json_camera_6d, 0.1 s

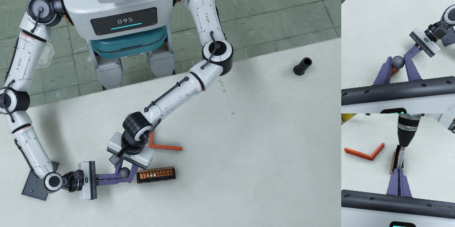R -166 239 1198, 85 4 52, 12 95 -28, 3. L -149 198 1049, -24 64 73, -90 -43 9, 35. Base. Camera 1278, 1 -28 -96
{"right": {"position": [-0.166, 0.239, 1.198], "rotation": [0.507, -0.302, -0.807, 0.122, 0.952, -0.280], "gripper": 0.003}, "left": {"position": [-0.149, 0.198, 1.049], "rotation": [-0.373, 0.636, -0.675, -0.897, -0.434, 0.087], "gripper": 0.035}, "base": [0.000, 0.000, 0.000]}

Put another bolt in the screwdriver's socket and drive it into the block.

{"right": {"position": [-0.167, 0.239, 1.201], "rotation": [0.513, -0.299, -0.805, 0.120, 0.953, -0.278], "gripper": 0.000}, "left": {"position": [-0.149, 0.194, 1.039], "rotation": [-0.373, 0.637, -0.674, -0.896, -0.436, 0.084], "gripper": 0.026}, "base": [0.000, 0.000, 0.000]}
